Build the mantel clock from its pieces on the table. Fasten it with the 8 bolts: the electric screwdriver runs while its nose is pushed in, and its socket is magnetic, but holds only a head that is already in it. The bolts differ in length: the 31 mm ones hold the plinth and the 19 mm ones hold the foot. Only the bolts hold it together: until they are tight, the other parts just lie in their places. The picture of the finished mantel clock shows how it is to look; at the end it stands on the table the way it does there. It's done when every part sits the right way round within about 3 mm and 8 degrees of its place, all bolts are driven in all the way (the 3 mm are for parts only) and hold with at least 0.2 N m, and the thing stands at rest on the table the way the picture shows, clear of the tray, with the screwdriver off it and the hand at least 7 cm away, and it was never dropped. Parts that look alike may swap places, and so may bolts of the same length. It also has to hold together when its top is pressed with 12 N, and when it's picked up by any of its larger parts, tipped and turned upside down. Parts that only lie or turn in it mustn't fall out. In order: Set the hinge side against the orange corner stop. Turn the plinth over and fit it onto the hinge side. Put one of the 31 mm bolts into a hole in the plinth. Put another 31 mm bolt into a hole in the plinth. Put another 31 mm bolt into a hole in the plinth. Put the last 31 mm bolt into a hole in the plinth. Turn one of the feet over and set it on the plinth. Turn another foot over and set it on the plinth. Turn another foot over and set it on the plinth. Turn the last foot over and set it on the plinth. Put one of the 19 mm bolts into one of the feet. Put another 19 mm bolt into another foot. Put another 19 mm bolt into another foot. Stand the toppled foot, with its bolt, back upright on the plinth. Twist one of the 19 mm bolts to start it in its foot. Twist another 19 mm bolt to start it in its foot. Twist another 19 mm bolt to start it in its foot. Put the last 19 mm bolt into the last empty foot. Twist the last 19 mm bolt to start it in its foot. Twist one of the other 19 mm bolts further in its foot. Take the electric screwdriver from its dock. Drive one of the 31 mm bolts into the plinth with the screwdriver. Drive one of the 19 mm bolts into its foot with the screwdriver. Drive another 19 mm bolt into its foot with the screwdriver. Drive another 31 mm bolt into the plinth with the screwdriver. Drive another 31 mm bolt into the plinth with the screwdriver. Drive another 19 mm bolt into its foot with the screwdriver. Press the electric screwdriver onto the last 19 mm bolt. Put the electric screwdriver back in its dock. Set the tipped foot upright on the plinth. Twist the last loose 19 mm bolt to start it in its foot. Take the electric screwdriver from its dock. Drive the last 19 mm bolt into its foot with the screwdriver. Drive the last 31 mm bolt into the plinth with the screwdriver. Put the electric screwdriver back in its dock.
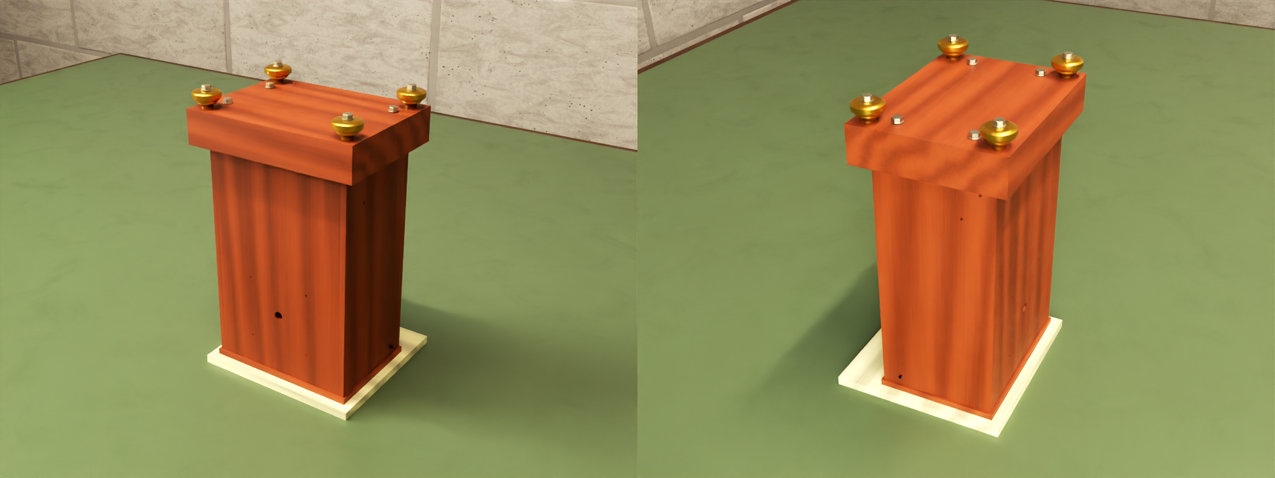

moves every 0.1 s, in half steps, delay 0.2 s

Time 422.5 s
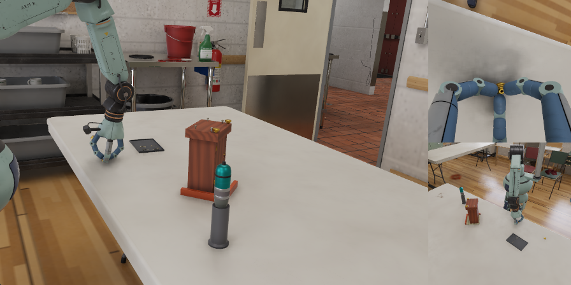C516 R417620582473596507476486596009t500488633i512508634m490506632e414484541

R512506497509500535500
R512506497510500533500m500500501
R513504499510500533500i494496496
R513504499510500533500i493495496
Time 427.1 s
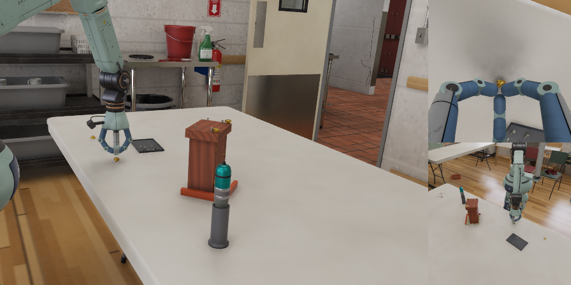C516 R426614582500600500473500596007t500489633i510506633m490506633e406476542

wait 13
R501508502
R502518504498500501500
R502518504
R501516502
R501510497
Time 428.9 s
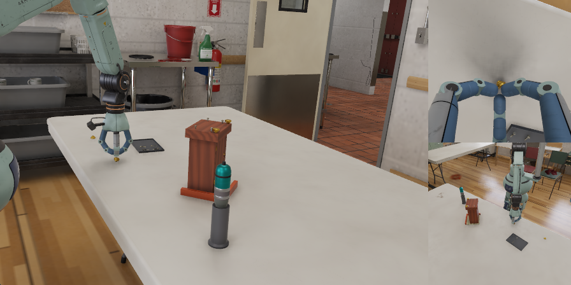C516 R426616582500600500474500596007t500489633i510506633m490506633e407479543

R500504496
R500502496
R499502494
R499504492
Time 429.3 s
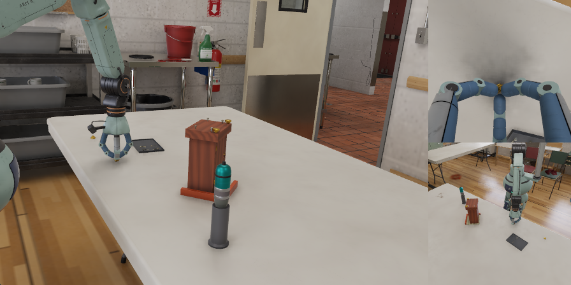C516 R426618582500600499473500596007t500489633i510505633m490506633e407480543

R501504493
R501504493
hold
hold
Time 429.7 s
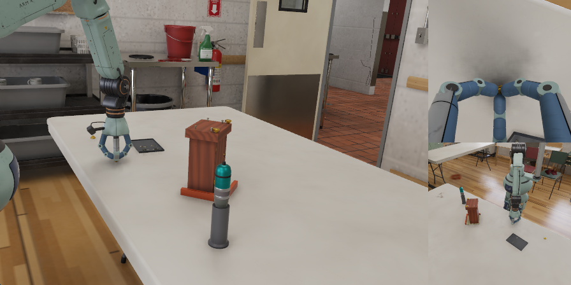C516 R426618580500600500473500596007t500489633i510505633m490506633e408480543

hold
R500498500m500499500
R500496500t500498500i502501500m498500500
R501490502
R501486502t500495500i504502500m497502500
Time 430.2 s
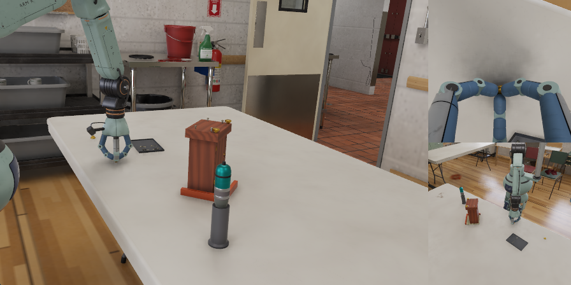C516 R426618580500600499473500596007t500489633i510506633m490506633e408479543

R501488502t500495500i504503500m496503500
R499492503
R500494504t500495500i505503500m495503500
hold
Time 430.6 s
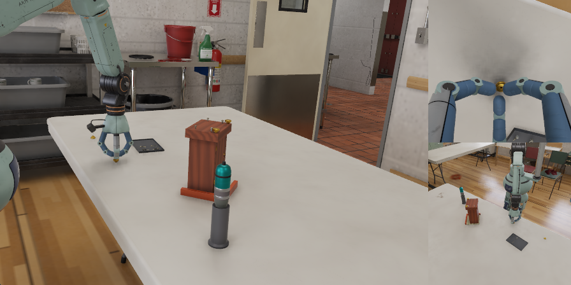C516 R427616580500600500474500596016t500484633i514508633m486508632e407478542

Rm497502500
R501500502
hold
hold
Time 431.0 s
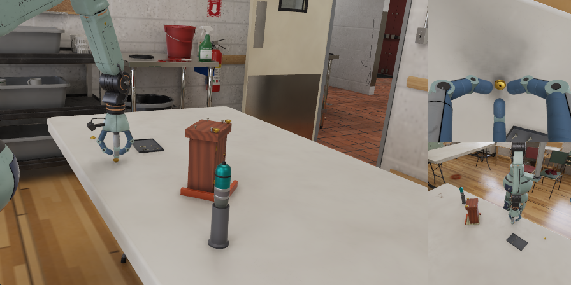C516 R427615581500600499474500596025t500480633i518510633m482510633e407477542

hold
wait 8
R500510500
R500526500
R498530501
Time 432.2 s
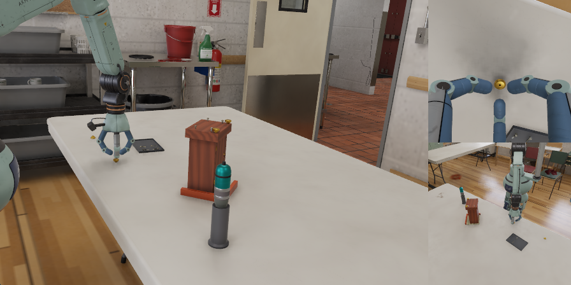C516 R427616581500600499473500596026t500480633i518510633m482510633e407478543

R498524501
R500514500
R500506500
R500502500
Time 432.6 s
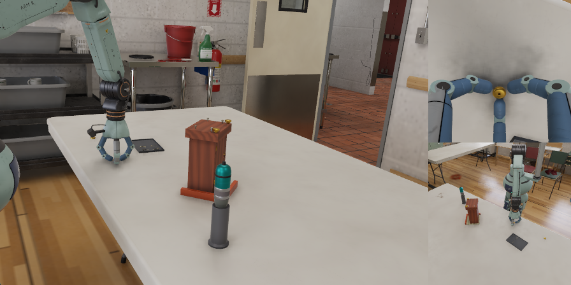C516 R426621581499600499473501596026t500480633i518510633m482510633e408482544

Rt500499500
hold
Rt500499500
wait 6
R500498500t500502500i498499500m502499500
Rt500505500i496498500m504498500
R500500500
Rt500504500i496498500m504498500
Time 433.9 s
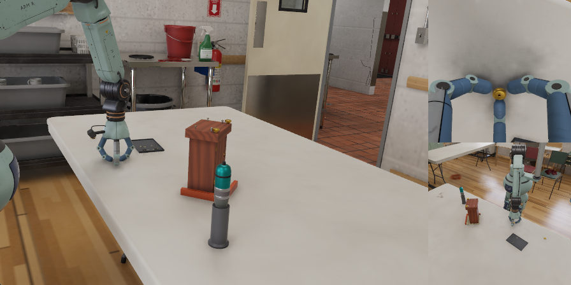C516 R426621581500600499474500596023t500481632i517510632m483510632e408482544

Rt500504500i496498500m504498500
Rt500499500i500499500m504497500
Rt500500499i498499498m502499498
R500502500t500503497i495497496m504497496
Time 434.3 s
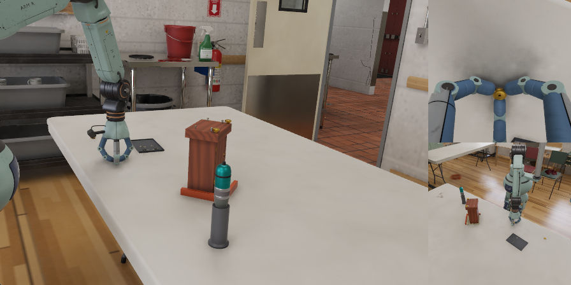C516 R426621581500600499474500596016t500484633i514508633m486508633e408482544

Ri494497496
Rt500504498m504497497
Rt500504498m504498498
hold
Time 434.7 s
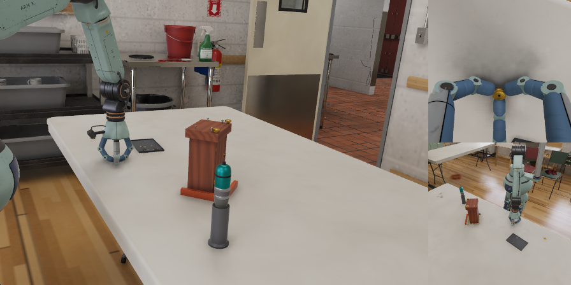C516 R426621581500600499473500596015t500484632i513507632m487507632e408482544

hold
hold
hold
hold
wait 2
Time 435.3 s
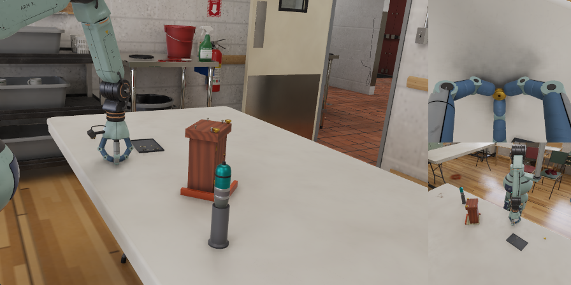C516 R426621581500600499473500596015t500484632i513508632m487508632e408482544

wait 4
Rm504497497
Ri496497498
R504486498500502500500
R507468497500504500500
R514456487500514500500
R525456476498524501500i495497497
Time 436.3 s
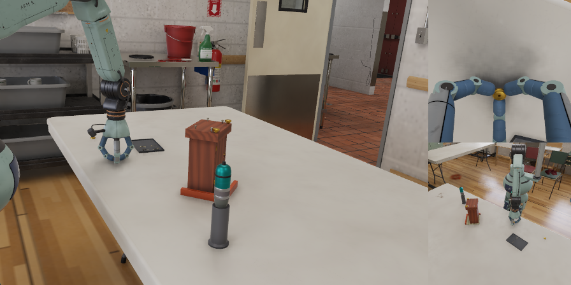C516 R427618581500600500475500597015t500484632i513507632m487507632e408480543

R533460471498530501500m504498498
R538462466498534501500
R541462465498536501500
R541462465498536501500
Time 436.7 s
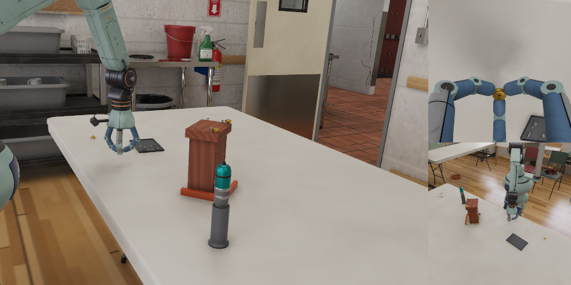C516 R434609575499600499497501600015t500484632i513507632m487507632e411472536

R540462466498536501500
R540462466498536501500
R538464466500536500500
R538464466500536500500
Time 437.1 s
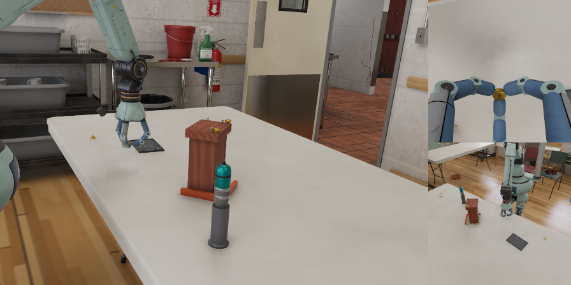C516 R443600567498600499524502597015t500484632i513507632m487508632e414466529

R540462466500534500500
R541460465500536500500m504497498
R541460465502536499500
R541460465501536497500
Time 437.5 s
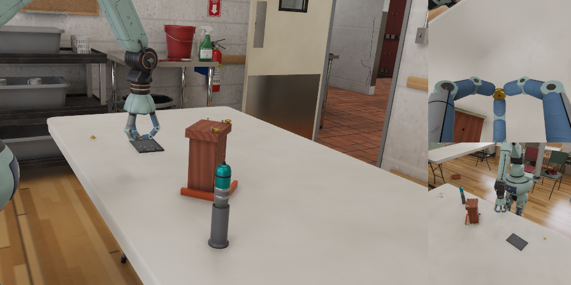C516 R451592559498600500550501587015t500484632i513507632m487507632e416460521

R541460463499536498500
R541462465502536499500
R541464465502534499500
R541462465502534499500
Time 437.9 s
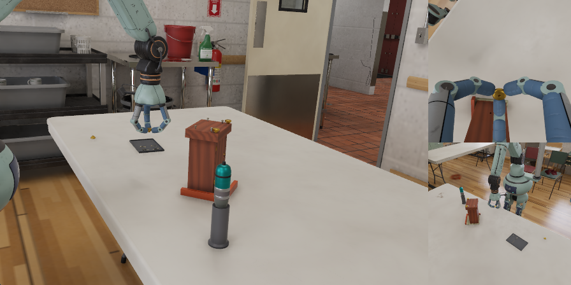C516 R460583551499600502572499569015t500484632i513507632m487507632e417455513

R540462466504536498500
R540462466504536498500
R541468465502534499500
R547470462502536499500
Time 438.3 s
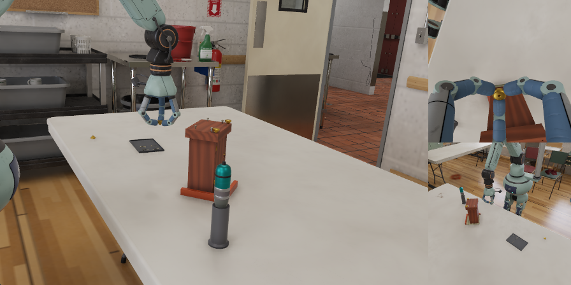C516 R469575544501600504588497548015t500484632i513507632m487507632e418451506

R546474461502536499500
R546476461502534499500
R545482463502534499500
R543486464502534499500
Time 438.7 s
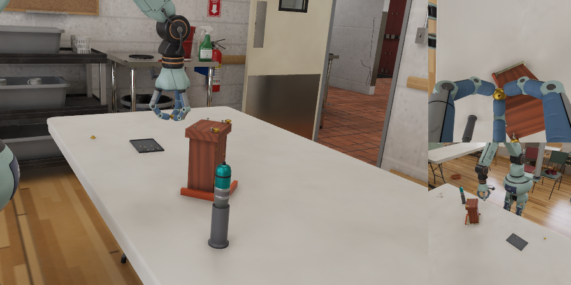C516 R480569535502600506597497522015t500484632i513507632m487507632e420450500

R540490466502530499500
R536492472502526499500
R525502478502520499500m505497497
R513516486502512499500
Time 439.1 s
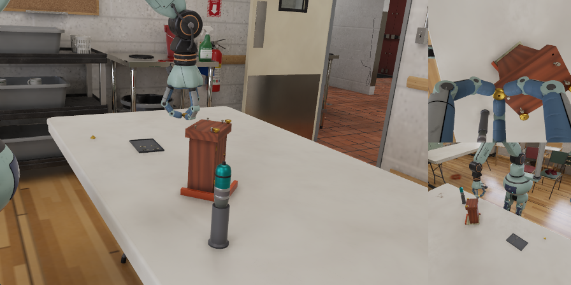C516 R488566528504600507600496499015t500484632i513507632m487507632e423451496

R506518493i496496497
hold
hold
Ri495497497
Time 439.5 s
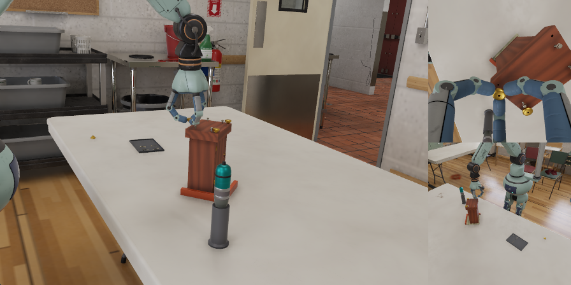C516 R490569526504600507600496493015t500484632i514507632m487507632e425452496

hold
hold
Rm504497497
hold
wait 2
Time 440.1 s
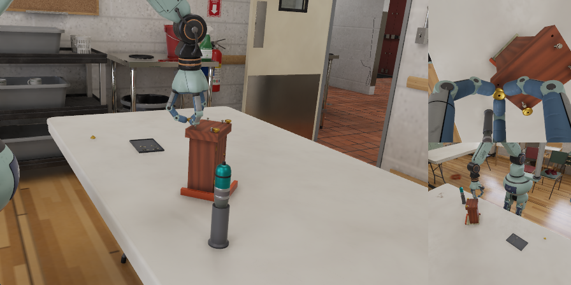C516 R490569526505600507600496493015t500484632i514507632m487507632e424452496

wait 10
R500504500i495498497m505498497
R499512498
R499516498
R500514500
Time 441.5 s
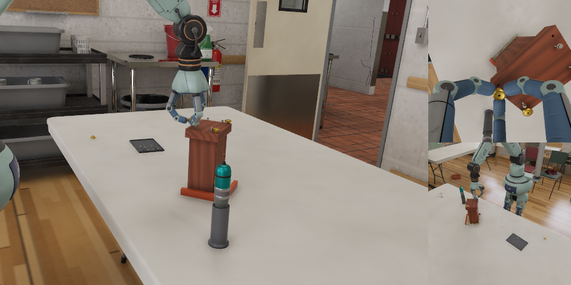C516 R490570526505600507600496493015t500484632i513507632m487507632e425452496

R500510500
R500506500
R500504500
hold
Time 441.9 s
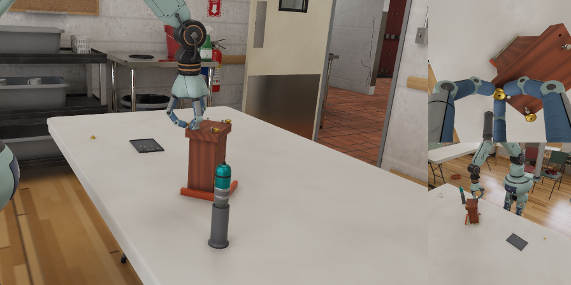C516 R490572525505600507600496493015t500484632i513507632m487507632e426453496

R500502500
R500502500
R500502500
hold
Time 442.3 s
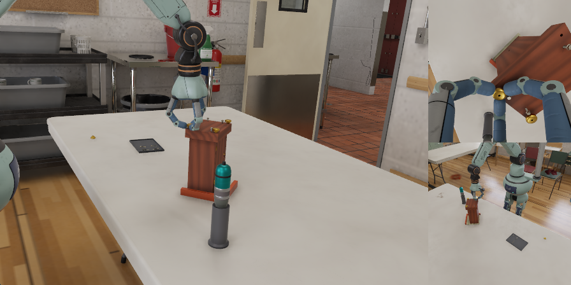C516 R490573526505600507600496493015t500484632i513507632m487507632e426454496

hold
hold
hold
hold
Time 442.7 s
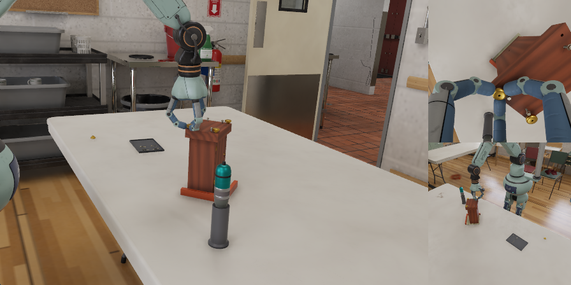C516 R490573526505600507600496493015t500484632i513507632m487508632e426454496

hold
hold
hold
hold
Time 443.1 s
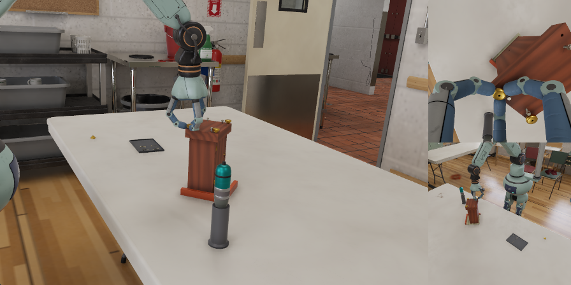C516 R490573526505600507600496493015t500484632i513507632m487508632e426454496

R500502500
hold
hold
hold
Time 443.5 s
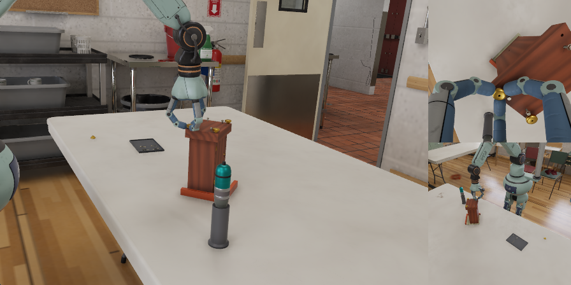C516 R490573526505600507600496493015t500484632i513507632m487508632e426454496

R500502500
hold
hold
hold
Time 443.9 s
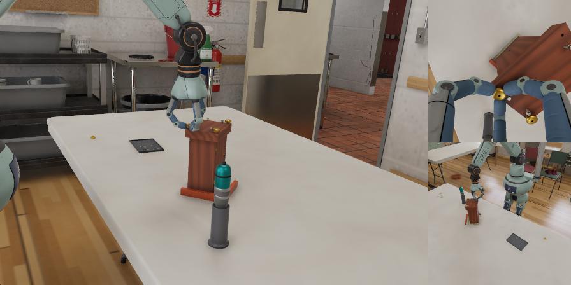C516 R490573525505600507600496493015t500484632i513507632m487508632e426454496

hold
hold
hold
Rt500503499m504498498
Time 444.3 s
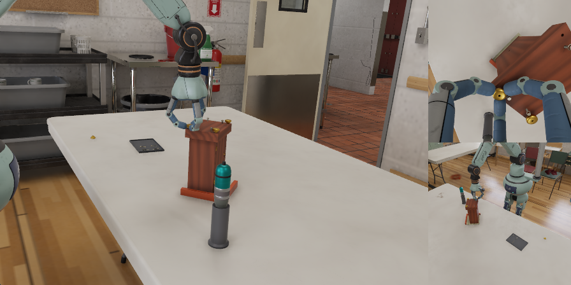C516 R490573525505600507600496493015t500484632i513507632m487508632e426454496

Rt500501499i498499499m502499499
R500500500t500499500i501500500m499500500
Rt500497500i502501500m498501500
Rt500496500i503502500m496502500
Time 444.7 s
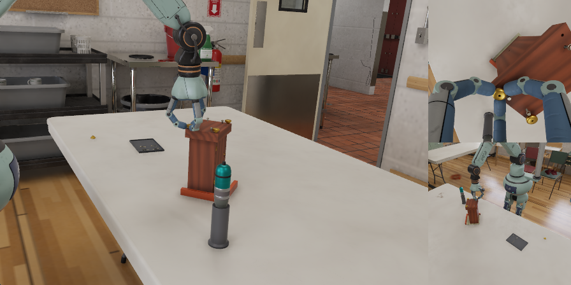C516 R490573525505600507600496493016t500484632i514508632m487508632e426454496

Rm497502500
hold
hold
hold
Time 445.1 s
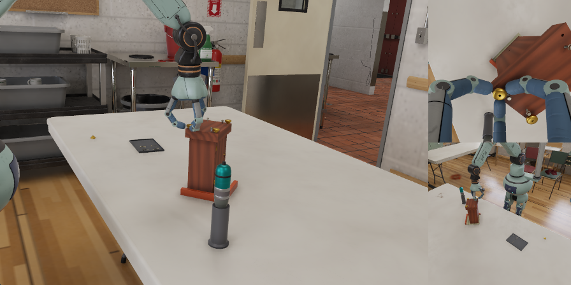C516 R490573525505600507600496493023t500480632i517509632m484510632e426454496

hold
R500498500
R500494500
R500490500i501501500m499500500
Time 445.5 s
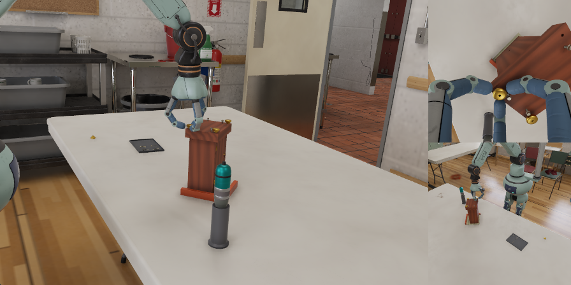C516 R490573525505600507600496493023t500480632i517510632m484510632e426454496

R500484500
R500480500t500499501m499501501
R500478500
R500478500
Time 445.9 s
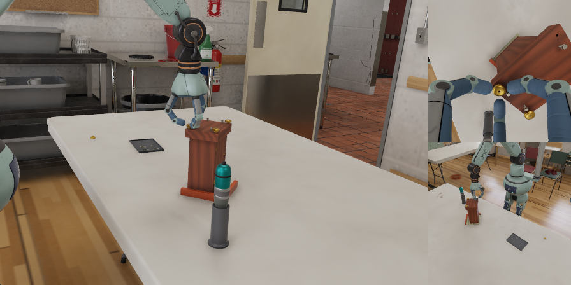C516 R490570526505600507600496493025t500479632i518510633m483510632e425452496

R500484500m499500500
hold
hold
hold
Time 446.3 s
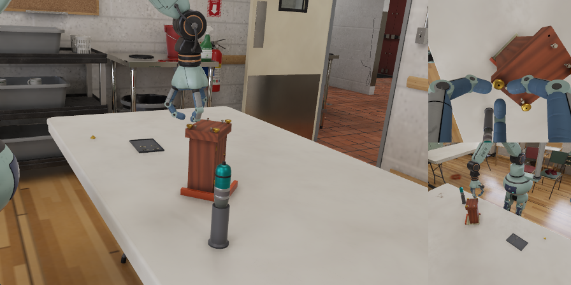C516 R490566525505600507600496493026t500479633i518510633m482510633e423451495

hold
hold
hold
hold
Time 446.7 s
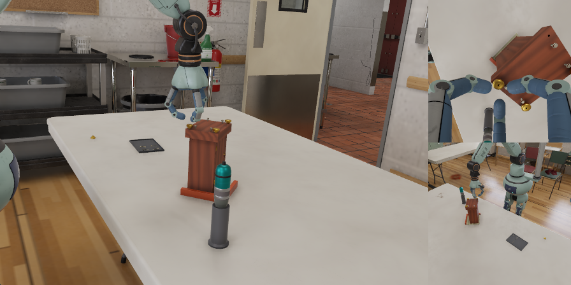C516 R490566526505600507600496493026t500479633i518510633m482510632e423451495

hold
hold
hold
hold
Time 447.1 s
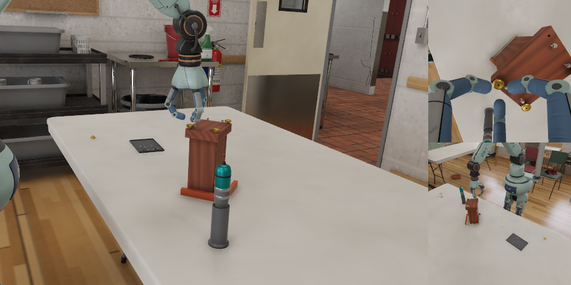C516 R490566526505600507600496493026t500479633i518510633m482510632e423451495

hold
hold
hold
hold
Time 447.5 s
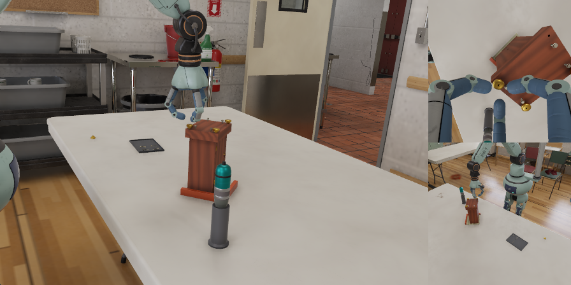C516 R490566526505600507600496493026t500479633i518510633m482510632e423451495

hold
hold
hold
hold
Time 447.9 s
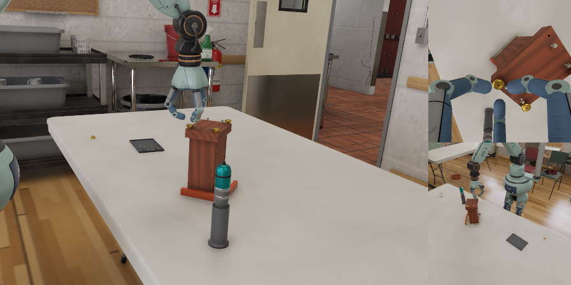C516 R490566526505600507600496493026t500479633i518510633m482510632e423451495

hold
hold
hold
hold
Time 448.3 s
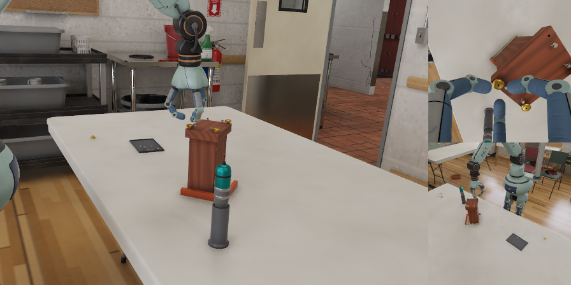C516 R490566526505600507600496493026t500479633i518510633m482510632e423451495

hold
hold
hold
hold
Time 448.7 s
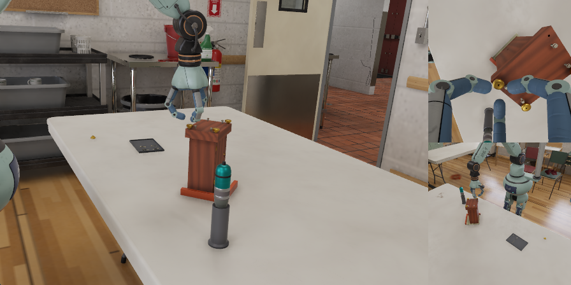C516 R490566526505600507600496493026t500479633i518510633m482510632e423451495

hold
hold
hold
hold
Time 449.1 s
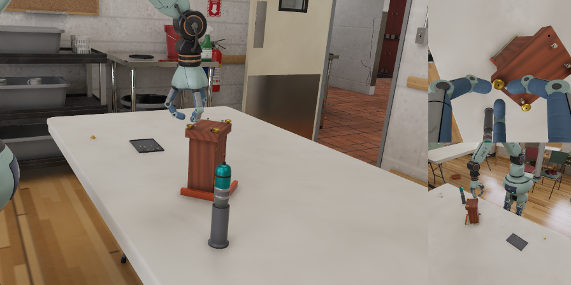C516 R490566526505600507600496493026t500479633i518510633m482510632e423451495

hold
hold
hold
hold
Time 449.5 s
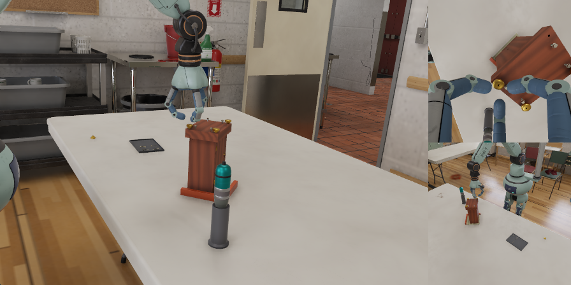C516 R490566526505600507600496493026t500479633i518510633m482510632e423451495

hold
hold
hold
hold
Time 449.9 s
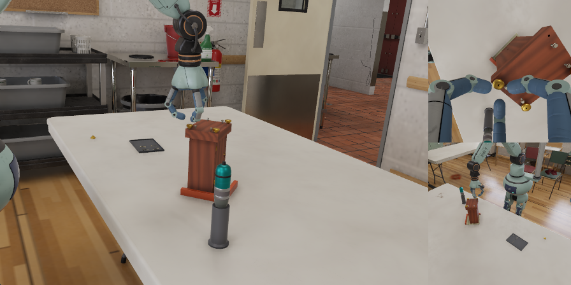C516 R490566526505600507600496493026t500479633i518510633m482510632e423451495

hold
hold
hold
hold
